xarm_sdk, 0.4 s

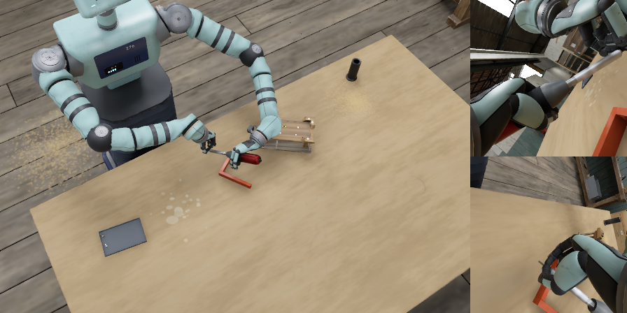R 448 144 60, 33 -12 -94, -40 88 -25, 0, tips 15 34 90, 16 45 91, 5 37 54. L 573 177 103, 33 -63 -70, -3 73 -68, 0, tips 12 -35 102, 17 -39 103, 4 -34 101. Base. Camera 1260 -231 1492, -44 27 -86, 51 86 0
right.set_servo_cartesian([448.0, 143.6, 60.3, -164.8, 13.9, -151.7])
right.set_gripper_position(0)
right.move_thumb(15.3, 33.8, 90.2)
right.move_index(16.2, 44.6, 90.9)
right.move_middle(5.3, 37.1, 53.6)
left.set_servo_cartesian([573.4, 176.7, 103.0, -135.9, 12.9, -165.7])
left.set_gripper_position(0)
left.move_thumb(12.3, -34.8, 101.7)
left.move_index(17.4, -39.0, 102.8)
left.move_middle(3.7, -34.0, 101.1)
base.move(0.0, 0.0, 0.0)

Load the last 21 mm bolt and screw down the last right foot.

right.set_servo_cartesian([450.5, 144.9, 61.1, -164.8, 14.0, -151.8])
right.set_gripper_position(1)
right.move_thumb(15.8, 36.9, 88.8)
right.move_index(16.8, 41.2, 88.9)
right.move_middle(5.3, 37.1, 54.2)
left.set_servo_cartesian([573.0, 176.7, 104.1, -136.2, 12.9, -165.7])
left.move_thumb(18.1, -54.9, 92.7)
left.move_index(15.3, -16.5, 87.2)
left.move_middle(4.7, -31.6, 99.4)
base.move(0.0, -0.1, 0.0)
